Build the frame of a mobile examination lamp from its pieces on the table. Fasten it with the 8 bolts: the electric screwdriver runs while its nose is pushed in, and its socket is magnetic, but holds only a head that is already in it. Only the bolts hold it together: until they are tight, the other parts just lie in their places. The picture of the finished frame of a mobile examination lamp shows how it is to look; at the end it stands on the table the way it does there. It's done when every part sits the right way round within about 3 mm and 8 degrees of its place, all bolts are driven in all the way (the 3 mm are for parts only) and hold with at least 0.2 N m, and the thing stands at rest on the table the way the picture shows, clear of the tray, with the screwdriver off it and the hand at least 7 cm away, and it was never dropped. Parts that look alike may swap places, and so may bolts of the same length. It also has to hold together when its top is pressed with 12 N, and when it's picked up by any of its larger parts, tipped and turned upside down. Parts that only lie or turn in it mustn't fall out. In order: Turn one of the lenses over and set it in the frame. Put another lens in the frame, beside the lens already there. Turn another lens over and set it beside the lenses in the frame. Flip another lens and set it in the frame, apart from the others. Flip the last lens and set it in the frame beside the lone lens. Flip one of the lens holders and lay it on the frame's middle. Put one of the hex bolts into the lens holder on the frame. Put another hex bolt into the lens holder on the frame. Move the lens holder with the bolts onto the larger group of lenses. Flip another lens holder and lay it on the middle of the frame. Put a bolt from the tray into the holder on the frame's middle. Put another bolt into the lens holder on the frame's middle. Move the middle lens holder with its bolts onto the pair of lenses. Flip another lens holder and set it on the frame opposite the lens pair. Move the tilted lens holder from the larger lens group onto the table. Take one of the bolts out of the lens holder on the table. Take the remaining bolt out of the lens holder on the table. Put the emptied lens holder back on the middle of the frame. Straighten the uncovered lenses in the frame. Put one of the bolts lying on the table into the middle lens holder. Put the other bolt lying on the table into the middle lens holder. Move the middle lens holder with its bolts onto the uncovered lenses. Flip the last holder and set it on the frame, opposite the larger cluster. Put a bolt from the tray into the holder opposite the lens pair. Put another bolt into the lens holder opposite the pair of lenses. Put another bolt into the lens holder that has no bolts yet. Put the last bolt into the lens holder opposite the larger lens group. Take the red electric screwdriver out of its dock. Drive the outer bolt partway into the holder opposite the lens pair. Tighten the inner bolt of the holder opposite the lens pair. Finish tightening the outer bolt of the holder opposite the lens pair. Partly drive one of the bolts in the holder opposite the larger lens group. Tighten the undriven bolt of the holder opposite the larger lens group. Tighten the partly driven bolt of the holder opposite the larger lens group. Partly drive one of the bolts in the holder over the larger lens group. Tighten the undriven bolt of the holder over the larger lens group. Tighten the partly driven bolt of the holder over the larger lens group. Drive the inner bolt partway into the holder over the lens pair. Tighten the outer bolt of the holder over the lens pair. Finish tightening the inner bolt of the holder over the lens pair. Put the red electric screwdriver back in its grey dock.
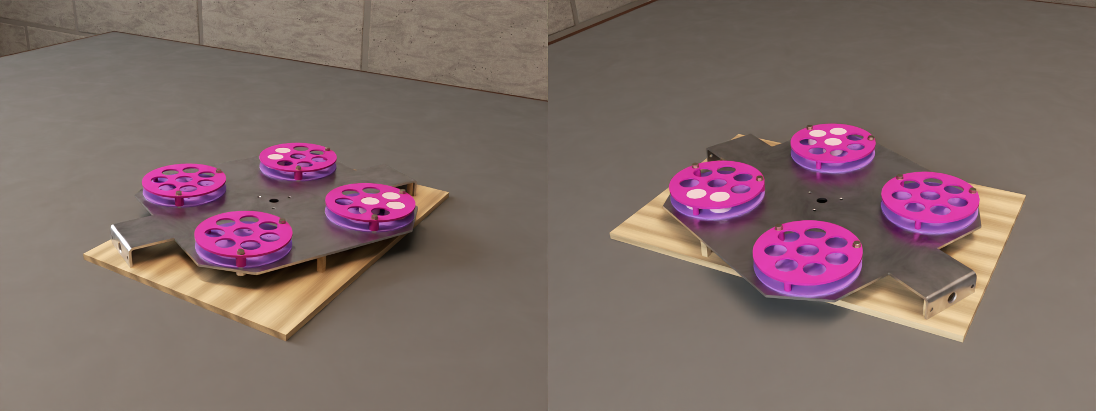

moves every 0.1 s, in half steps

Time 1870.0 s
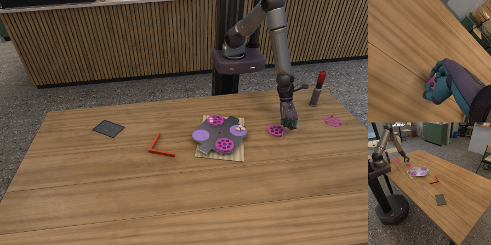C539 R621712501500598518518517403011t517528606i518566608m506543574r490540566l479539559e592577549

R508498484503450493500i500501500e441510459
R505498484501450492500
R503498483500450493500
R498498484499450491500
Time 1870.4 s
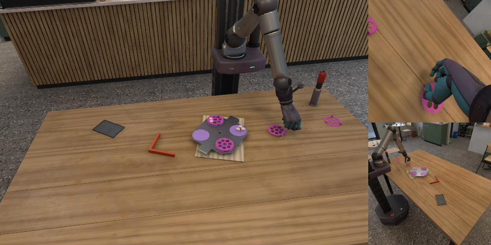C539 R622712498498598518547517413012t518528606i518567608m506543574r490540566l479539559e582578543

R494496485496450491500
R491496484496450491500
R485496483493452490500
R483496483491452491500
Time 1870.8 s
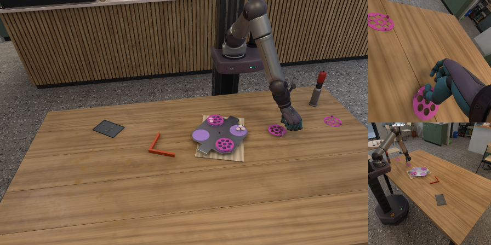C539 R621712495497599515569513429012t518528606i518567608m506543574r490540566l479539559e571582538

R478498484490452493500
R477498482488452494500
R473498483487452492500
R471498484487452492500e427532484
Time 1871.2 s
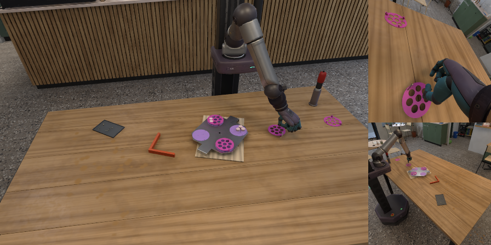C539 R618712492498600508586506449012t518528606i518567608m506543574r490540566l479539559e560586535

R469498485487456492500
R471498487488462494500
R475498489489468495500
R480498492492476496500
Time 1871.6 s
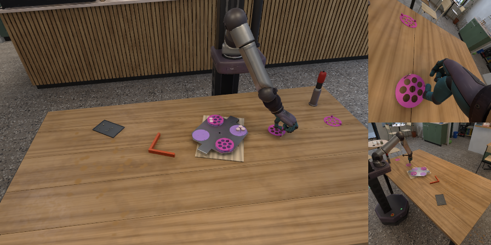C539 R614712490499600502595501468012t518528606i518567608m506543574r490540566l479539559e550590534

R486500495495484496500
hold
hold
R498498501
